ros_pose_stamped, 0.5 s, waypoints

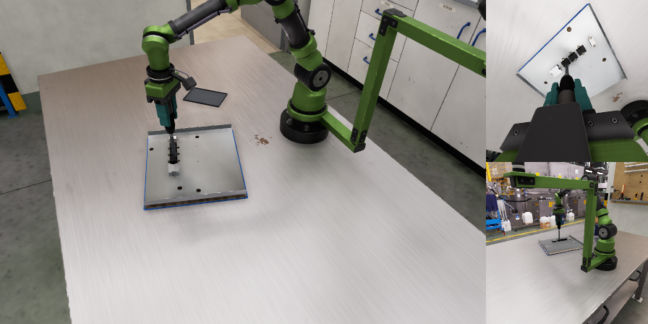R 458 -18 176, 0 0 -100, -71 -70 0, 30. Camera 634 802 752, -33 -66 -67, -90 44 0
pose: {position: {x: 0.4576, y: -0.0178, z: 0.1764}, orientation: {x: 0.923, y: -0.385, z: 0.000, w: 0.000}}
gripper: {position: 0.0296}

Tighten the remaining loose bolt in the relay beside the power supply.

pose: {position: {x: 0.4777, y: -0.0236, z: 0.1696}, orientation: {x: 0.923, y: -0.385, z: -0.001, w: 0.000}}
gripper: {position: 0.0000}
